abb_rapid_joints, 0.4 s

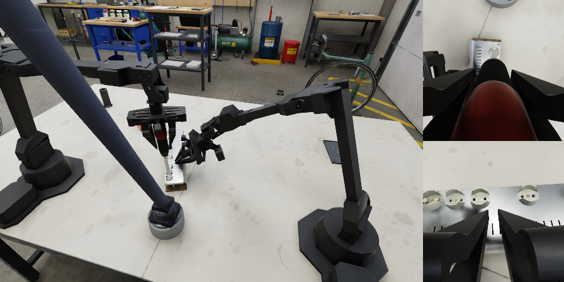R joints 62 26 99 60 39 86, 208 44 52, -27 65 -71, 92 38 0, 9. L joints 81 12 80 1 86 104, 127 47 190, -1 -3 -100, -39 92 -2, 34. Camera -310 -211 571, 77 20 -60, 26 -97 1
T_ROB_R: MoveAbsJ [62.0,26.5,98.9,59.6,39.0,86.1], vmax, fine, tool0;
T_ROB_R: g_MoveTo 9.2;
T_ROB_L: MoveAbsJ [80.7,12.5,80.3,0.8,85.7,103.6], vmax, fine, tool0;
T_ROB_L: g_MoveTo 34.5;

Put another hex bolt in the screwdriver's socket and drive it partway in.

T_ROB_R: g_MoveTo 9.4;
T_ROB_L: g_MoveTo 23.5;
